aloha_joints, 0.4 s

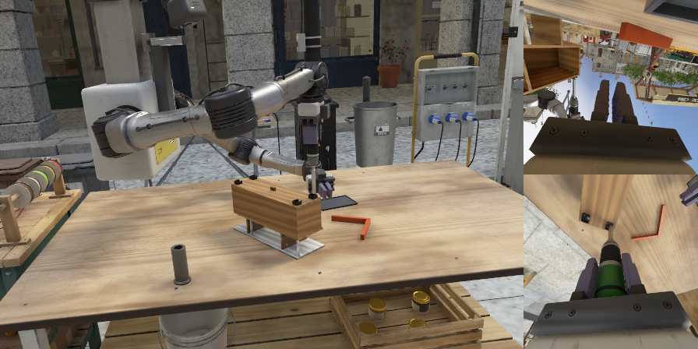R joints 101 27 -88 89 101 -97 -103, 554 -102 344, 0 0 -100, 24 97 0, 33. L joints 40 37 -53 78 134 -42 92, 598 134 88, 30 -94 -18, 95 30 0, 9. Torso joints 303. Base. Camera 564 -1317 629, -13 94 -30, 99 11 -6
[0.700, 0.643, -0.928, 1.365, 2.338, -0.726, 1.614, 0.10, 1.770, 0.469, -1.539, 1.555, 1.755, -1.697, -1.797, 0.35, 0.303, 0.000, 0.000, 0.000]

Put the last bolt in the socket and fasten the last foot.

[0.700, 0.642, -0.928, 1.364, 2.338, -0.727, 1.614, 0.10, 1.767, 0.470, -1.540, 1.556, 1.752, -1.695, -1.797, 0.01, 0.303, 0.000, 0.000, 0.000]
